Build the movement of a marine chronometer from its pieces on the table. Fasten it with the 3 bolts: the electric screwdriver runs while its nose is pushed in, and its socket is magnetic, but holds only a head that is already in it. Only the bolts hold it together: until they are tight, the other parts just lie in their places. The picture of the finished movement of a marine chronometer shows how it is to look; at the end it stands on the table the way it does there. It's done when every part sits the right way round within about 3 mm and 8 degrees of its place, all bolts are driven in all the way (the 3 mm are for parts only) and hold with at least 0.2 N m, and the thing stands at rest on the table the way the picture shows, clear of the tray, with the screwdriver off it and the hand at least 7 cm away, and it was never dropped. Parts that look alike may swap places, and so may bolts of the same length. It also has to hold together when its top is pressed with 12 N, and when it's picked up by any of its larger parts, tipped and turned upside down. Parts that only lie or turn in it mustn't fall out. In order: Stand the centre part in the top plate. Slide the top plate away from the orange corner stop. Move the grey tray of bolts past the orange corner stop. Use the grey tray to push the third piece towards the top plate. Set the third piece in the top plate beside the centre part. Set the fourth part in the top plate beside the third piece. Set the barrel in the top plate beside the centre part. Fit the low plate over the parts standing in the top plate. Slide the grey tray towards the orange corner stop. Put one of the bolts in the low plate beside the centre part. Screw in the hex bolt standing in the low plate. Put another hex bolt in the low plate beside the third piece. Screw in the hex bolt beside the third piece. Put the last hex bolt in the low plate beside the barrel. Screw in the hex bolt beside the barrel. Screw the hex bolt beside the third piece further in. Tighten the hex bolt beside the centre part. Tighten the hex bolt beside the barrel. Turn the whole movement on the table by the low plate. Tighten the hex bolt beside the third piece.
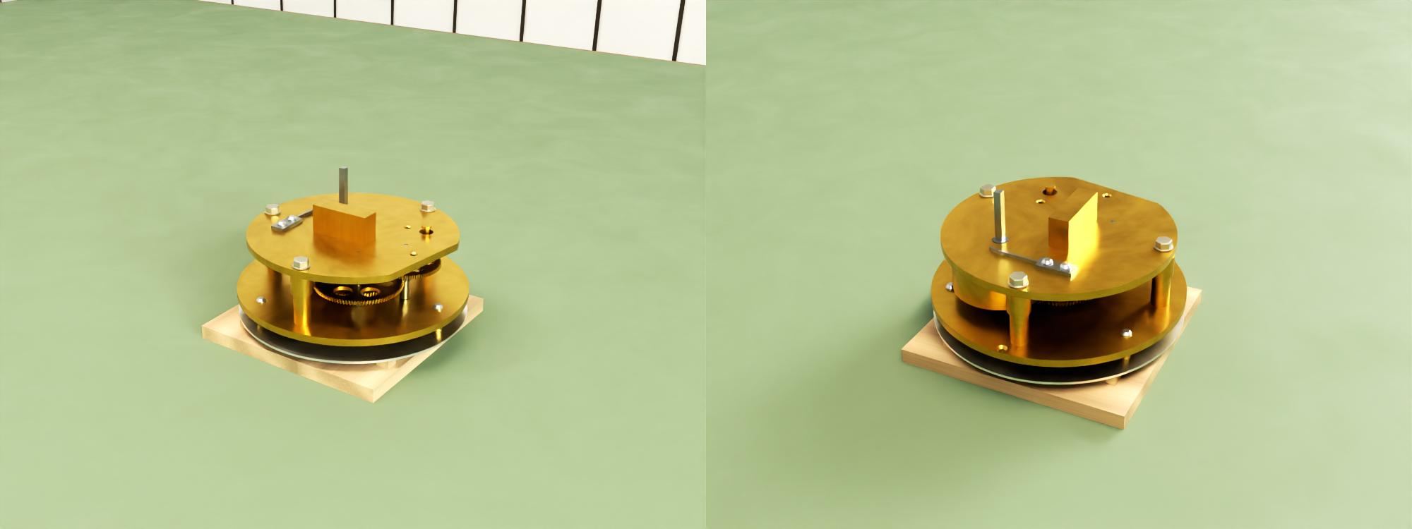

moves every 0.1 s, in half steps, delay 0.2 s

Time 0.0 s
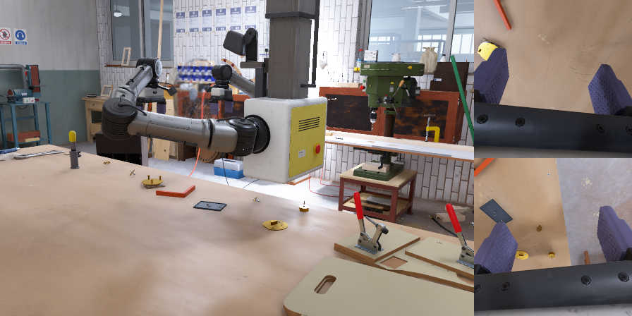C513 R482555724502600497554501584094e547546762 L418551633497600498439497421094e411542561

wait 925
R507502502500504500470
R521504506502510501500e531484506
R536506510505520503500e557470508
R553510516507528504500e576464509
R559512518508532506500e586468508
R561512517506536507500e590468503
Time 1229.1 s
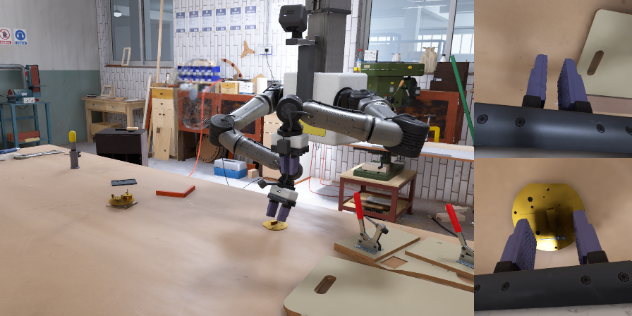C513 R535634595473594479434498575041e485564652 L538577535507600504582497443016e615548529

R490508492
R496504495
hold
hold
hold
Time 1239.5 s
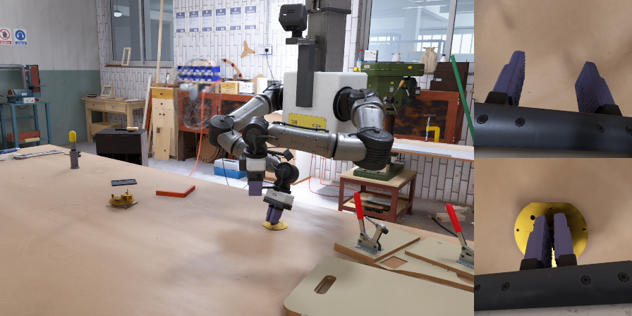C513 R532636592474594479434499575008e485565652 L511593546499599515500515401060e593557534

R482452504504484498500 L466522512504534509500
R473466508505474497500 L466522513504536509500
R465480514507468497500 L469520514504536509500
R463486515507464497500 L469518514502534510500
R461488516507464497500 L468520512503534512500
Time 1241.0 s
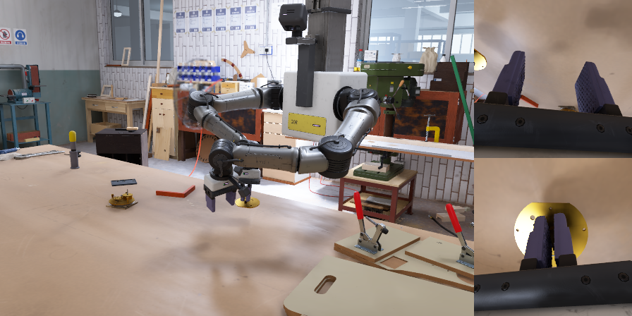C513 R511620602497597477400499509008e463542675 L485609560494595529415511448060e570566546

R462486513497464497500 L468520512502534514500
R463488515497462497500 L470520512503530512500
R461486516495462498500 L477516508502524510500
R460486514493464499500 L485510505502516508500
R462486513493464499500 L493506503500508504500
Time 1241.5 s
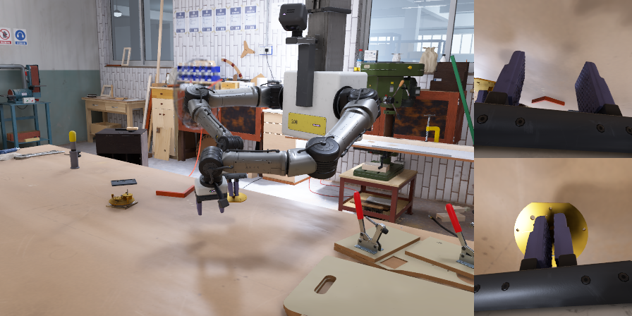C513 R500616607509596475404502472008e458537686 L476615565493593535402500479060e562568552

R464486512493464499500
R465488514490464498500
R466490513490466498500e492502535
R472490511493474499500
R478492506496482500500
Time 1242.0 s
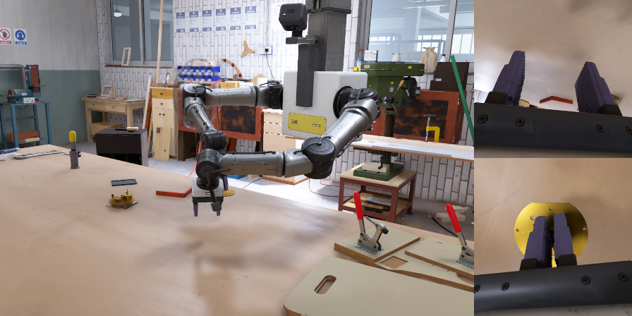C513 R489612612519594473419500442008e455537696 L474616566492593536401496487060e560569554

hold
hold
hold
hold
hold
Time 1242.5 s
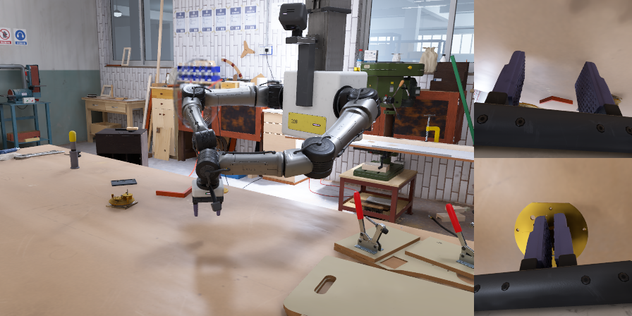C513 R485611614523593473428498431008e454537700 L474616566492593536401496487060e560569554

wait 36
B501500498
B505501492
R498498501 B511504483
B518506473
B524508464
B530510455
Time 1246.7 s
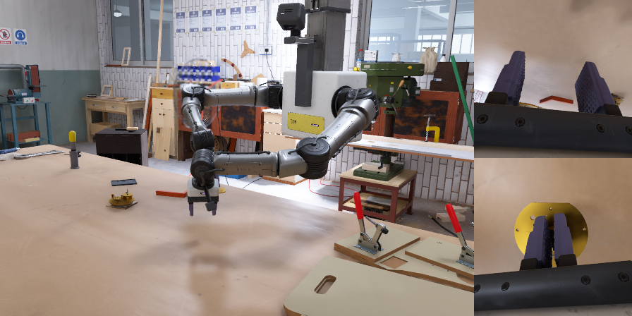C513 R482611615523593472425498434008e453537702 L469617568493593536401496490060e556569553

L497498499 B535513447
B540517440
B544521433
B547526427
B549530424
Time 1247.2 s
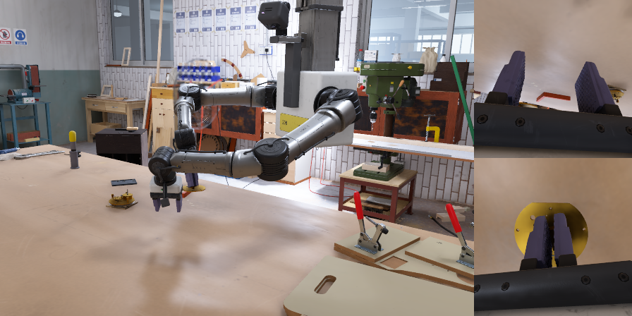C513 R460611621517593468414498449008e449537711 L439616576500593537400496509060e525568546

B551534421
B550538418
B548542416
B546545417
B542547418
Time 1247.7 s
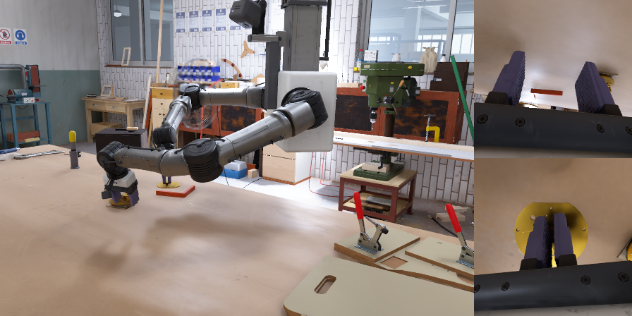C513 R435611630507593465403498476008e450537720 L402616593511593535407496537060e476568541

B538548421
B533547424
B528545429
B523542435
B518538442
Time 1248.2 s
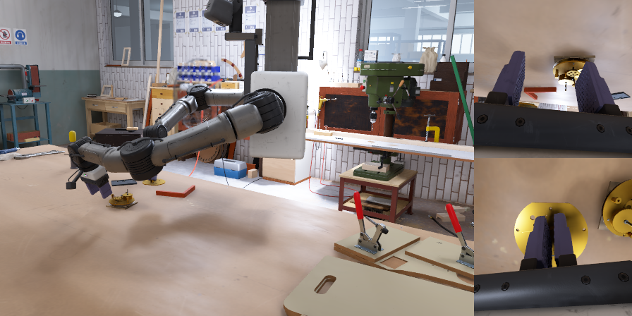C513 R419611639496593464400498505008e459537722 L377616613520593530422496563060e431568543

B514533449
B510528457
B507523466
B505517475
B503510485
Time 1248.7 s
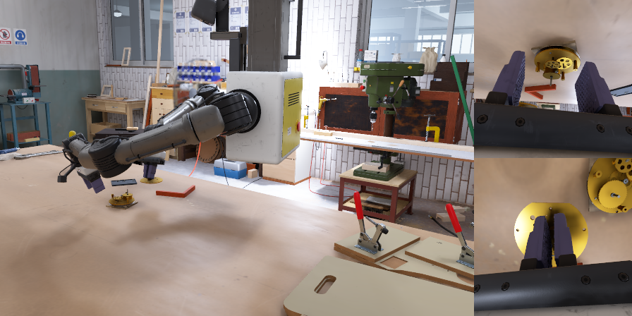C513 R416611645490593466403498524008e471537718 L369616628526593526436496577060e407568549

B501504494
hold
hold
hold
hold
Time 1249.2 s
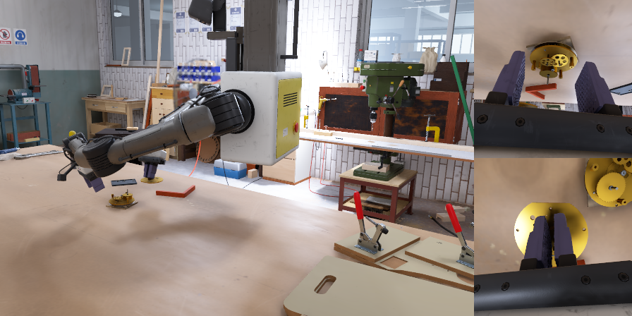C513 R416611646488593466404498527008e474537717 L369616631527593525439496579060e402568551

hold
hold
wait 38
R500502500 L500502500
R500512500 L500516500
R500526502 L502532502
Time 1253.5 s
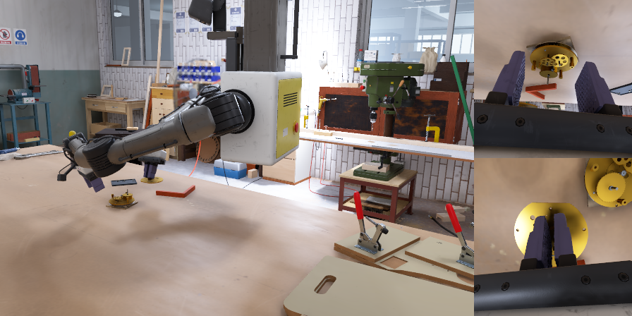C513 R416611646488593466404498527008e474537717 L369616631527593525439496579060e402568551

R502532502 L502550502
R502530500 L502558500500502500500
R500518500 L502554500
R500506500500502500500 L500538502
L498520502
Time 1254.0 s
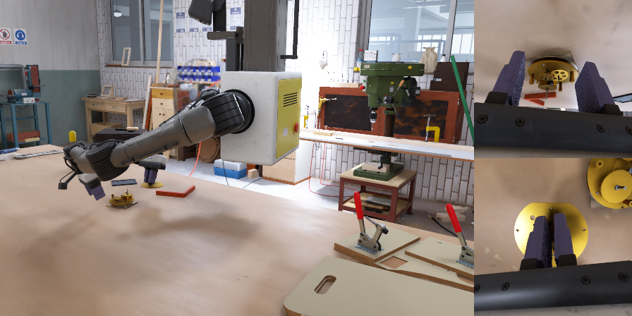C513 R416617646488593466404498528008e474541716 L369624631527593525439496579060e404573553

hold
hold
hold
hold
hold
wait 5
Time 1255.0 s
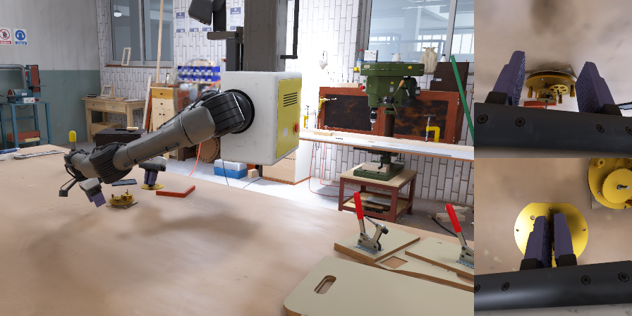C513 R416618646488593466404498528008e474542716 L369631631527593525439496579060e405575555

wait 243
R496498500 L500502500
R478498498 L504504504
R456496496 L507506507
R438496492 L509508509
R431494491e463508462 L509508509500500498500
R431496491 L511508509
R430494493 L511508509
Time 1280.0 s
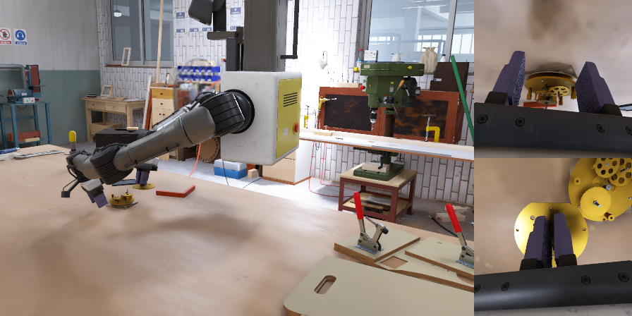C513 R408618645488593466404498528008e470544712 L370632633527593525439497579060e406575555

R432494493500498500500 L511506509
R436496494e468512455 L511506509
R454500496 L507504507
R472504497
R488510499
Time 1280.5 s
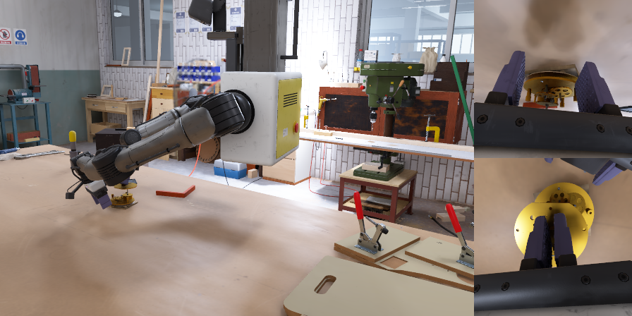C513 R390617643489593466404499527008e460547700 L373634635528593525439497579060e406577557

R496512500 L502500500
R500508500
hold
hold
hold
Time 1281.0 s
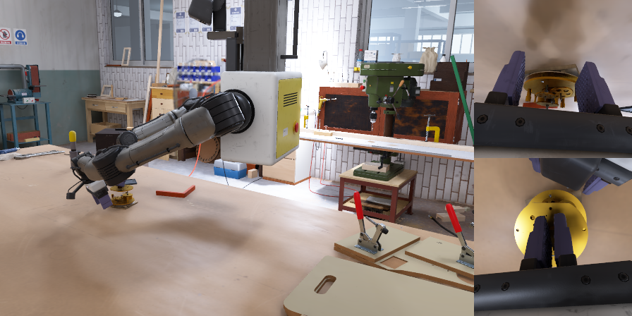C513 R386619643489593466404498527008e458550697 L374634635528593525439497579060e407577557

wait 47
R500500500
R500502500
R500504500
R500504500
R500504500
R500504500
R498504498
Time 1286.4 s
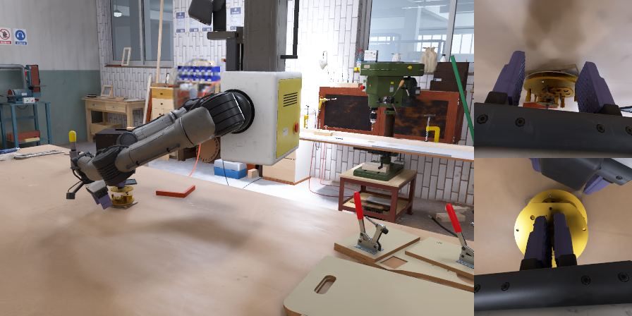C513 R386620643489593466404498527008e458550697 L374634635528593525439497579060e407577557

R498506498
R500506500500502502500
R500508500
R500510500498500504500
R500510500
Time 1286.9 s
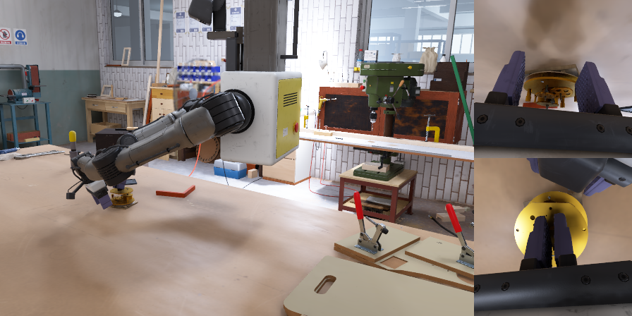C513 R386622643488593466404498528008e458551697 L374634635528593525439497579060e407577557

R500508502500500502500
hold
hold
R500500500
hold
hold
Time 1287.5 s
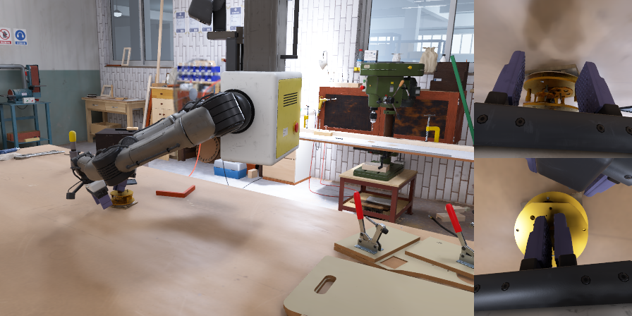C513 R386624643486593465404496528008e459553697 L374634635528593525439497579060e407577557

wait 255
R500498500500500502500
R498498500
R498500500500500502500
hold
hold
R500500500
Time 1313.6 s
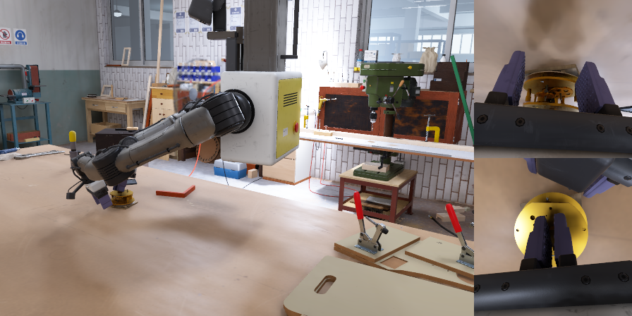C513 R386624643485592465404495528008e459553697 L374634635528593525439497579060e407577557

hold
R500502500
R500502500
R500502500
R500502500
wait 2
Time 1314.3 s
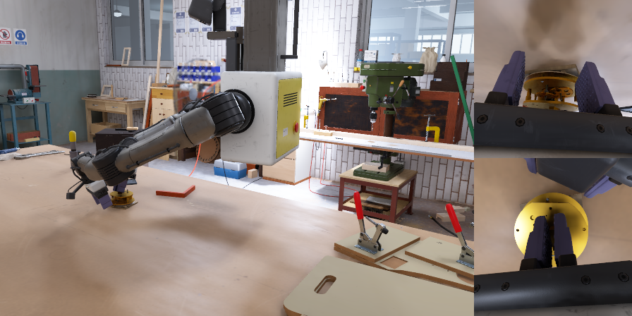C513 R386625642485592465404495528008e459554697 L374634635528593525439497579060e407577557

hold
hold
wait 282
R498498502
hold
hold
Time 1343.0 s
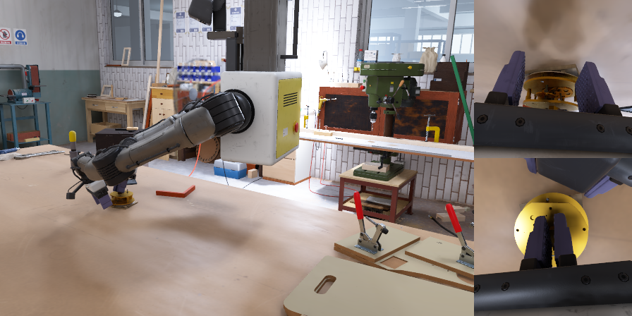C513 R386625642485592465404495528008e459554697 L374634635528593525439497579060e407577557

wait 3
R500500500
hold
hold
R500500500500500502500
R500500502498500504500
R500500502498500504500
hold
hold
